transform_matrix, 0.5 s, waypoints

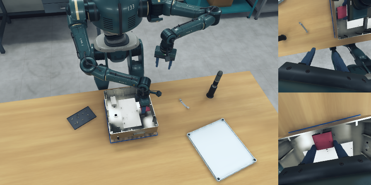R 459 71 841, 0 0 -100, 100 0 0, 57. L 325 213 1024, 0 0 -100, -42 -91 0, 60. Base. Camera 1214 -155 1978, -60 16 -79, 21 98 4
right matrix: 0.002 1.000 -0.003 0.459 1.000 -0.002 -0.001 0.071 -0.001 -0.003 -1.000 0.841; gripper: 0.057
left matrix: 0.908 -0.420 0.003 0.325 -0.420 -0.908 0.002 0.213 0.002 -0.003 -1.000 1.024; gripper: 0.060
base: 0.000 0.000 0.000

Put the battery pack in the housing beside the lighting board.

right matrix: 0.003 1.000 -0.002 0.459 1.000 -0.003 0.002 0.071 0.002 -0.002 -1.000 0.821; gripper: 0.047
left matrix: 0.908 -0.420 0.003 0.325 -0.420 -0.908 0.001 0.213 0.002 -0.002 -1.000 1.024
